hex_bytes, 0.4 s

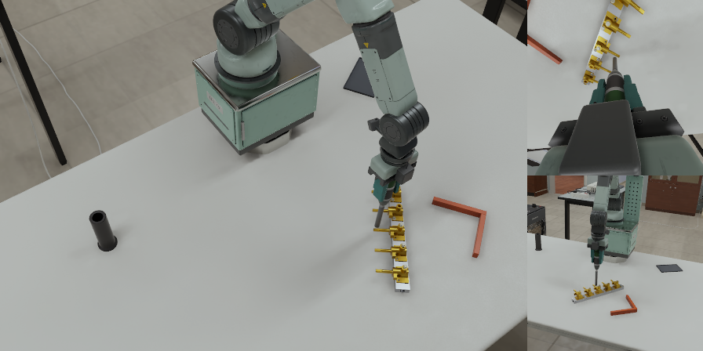R 272 1103 815, 0 100 0, -82 0 -57, 31. Camera 1276, 0 79 61, 100 0 0

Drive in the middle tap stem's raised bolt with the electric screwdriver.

7F57FC64B800800800C41
